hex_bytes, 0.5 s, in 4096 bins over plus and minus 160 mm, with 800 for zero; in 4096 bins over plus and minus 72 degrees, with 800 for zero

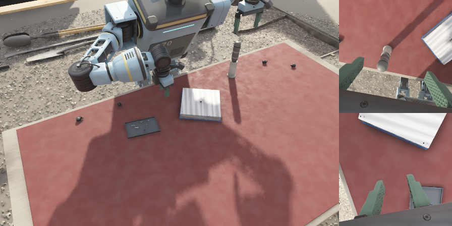R -19 779 947, 6 98 19, 49 14 -86, 41. L 362 583 1176, 0 100 0, -88 0 -48, 110. Base. Camera 909, 0 70 72, 100 -1 0

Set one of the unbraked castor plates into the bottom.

2E56B772D8BC84CBDCA04800800800800800800000800800800
